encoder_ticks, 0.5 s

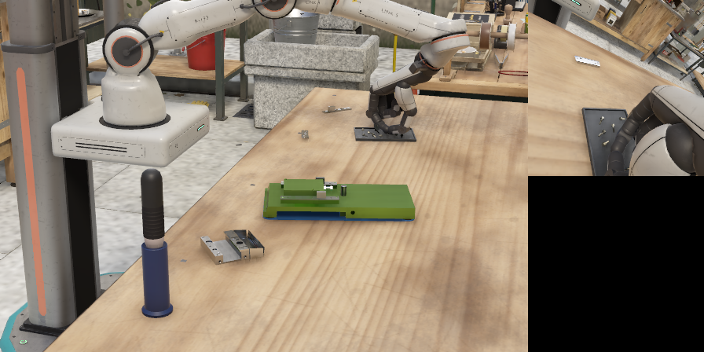R joints -15 63 45 -113 -125 82, 640 233 768, 0 0 -100, -91 42 0, 0, tips 25 57 154, 27 73 156, 9 62 90, -14 59 81, -30 58 73. Torso joints 412. Base. Camera 960 -1852 1415, -28 90 -34, 96 30 0
1873,2770,2563,764,626,2980,0,25,57,154,27,73,156,9,62,90,-14,59,81,-30,58,73,412,0,0,2048

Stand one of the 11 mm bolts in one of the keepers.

1874,2765,2550,782,599,3004,0,26,63,151,27,69,154,9,63,89,-15,61,80,-31,59,72,412,0,0,2048
